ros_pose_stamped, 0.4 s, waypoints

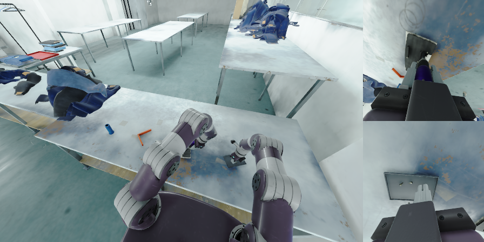R 538 -215 42, 2 4 -100, -71 71 2, 2. L 501 96 165, 8 41 -91, -93 -30 -22, 37. Base. Camera 22 24 894, 67 22 -71, 31 -95 0
right_pose: {position: {x: 0.5385, y: -0.2146, z: 0.0416}, orientation: {x: -0.382, y: 0.924, z: 0.016, w: 0.015}}
right_gripper: {position: 0.0018}
left_pose: {position: {x: 0.5007, y: 0.0964, z: 0.1646}, orientation: {x: -0.802, y: 0.557, z: 0.088, w: 0.197}}
left_gripper: {position: 0.0368}
base: {forward: 0.0000, left: 0.0000, turn_left: 0.000}

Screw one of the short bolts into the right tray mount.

right_pose: {position: {x: 0.5415, y: -0.1567, z: 0.0735}, orientation: {x: -0.524, y: 0.831, z: 0.119, w: 0.140}}
right_gripper: {position: 0.0000}
left_pose: {position: {x: 0.5111, y: 0.0667, z: 0.2190}, orientation: {x: -0.812, y: 0.581, z: -0.050, w: 0.015}}
left_gripper: {position: 0.0000}
base: {forward: 0.0000, left: -0.0001, turn_left: 0.000}
